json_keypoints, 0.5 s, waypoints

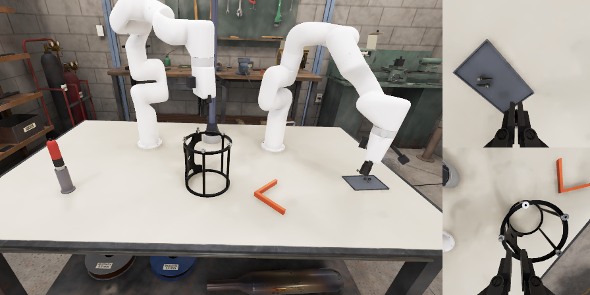R 349 -21 297, 1 0 -100, 88 48 1, 13. L 390 622 85, 1 -8 -100, 83 -56 5, 4. Camera 1145 40 559, -89 1 -46, 0 100 3
{"right": {"points": [348.7, -21.2, 417.0, 334.8, -28.7, 296.9, 363.9, -12.7, 297.1]}, "left": {"points": [389.6, 631.7, 204.3, 400.1, 615.1, 85.3, 380.6, 628.4, 84.1]}}

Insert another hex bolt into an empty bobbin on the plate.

{"right": {"points": [415.6, 28.1, 467.8, 401.6, 20.5, 347.7, 430.5, 36.9, 347.9]}, "left": {"points": [398.7, 557.9, 248.8, 406.9, 512.9, 137.4, 389.2, 521.7, 134.3]}}
